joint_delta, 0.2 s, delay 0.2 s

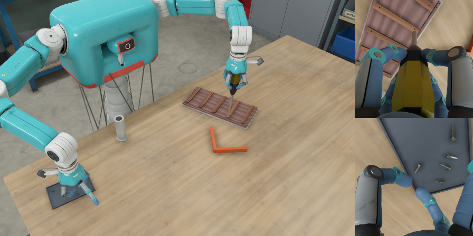R joints 62 75 -69 85 -90 76 101, 493 -456 30, 0 0 -100, -22 98 0, 12, tips 0 -13 111, 96 0 109, 0 13 111, -96 0 109. L joints 95 49 -78 72 -80 90 48, 569 222 183, 1 0 -100, 100 8 1, 26, tips 0 21 120, 21 0 121, 0 -19 120, -19 0 120. Torso joints 362. Base. Camera 1157 -585 903, -55 48 -68, 66 75 0

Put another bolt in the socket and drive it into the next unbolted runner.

R500500500500500500500501t500500500i500500500m500500500r500500500 L492500498501495492499485t501475484i461505468m505532475r534505474
